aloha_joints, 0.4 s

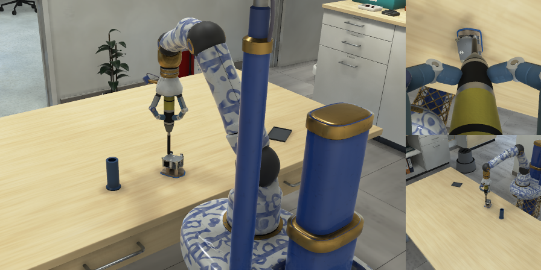R joints -16 28 -32 89 16 67 79, 543 -61 194, 0 0 -100, -15 -99 0, 29, tips 0 -22 132, 22 12 132, -18 10 132. Torso joints 456. Base. Camera -744 821 884, 70 -56 -43, -61 -79 3
[-0.271, 0.489, -0.554, 1.558, 0.277, 1.166, 1.381, 0.20, 0.000, -0.022, 0.132, 0.022, 0.012, 0.132, -0.018, 0.010, 0.132, 0.456, 0.000, 0.000, 0.000]

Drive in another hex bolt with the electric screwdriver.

[-0.270, 0.494, -0.552, 1.563, 0.279, 1.156, 1.380, 0.10, 0.000, -0.007, 0.121, 0.002, 0.000, 0.118, 0.000, -0.002, 0.118, 0.455, 0.000, 0.000, 0.000]
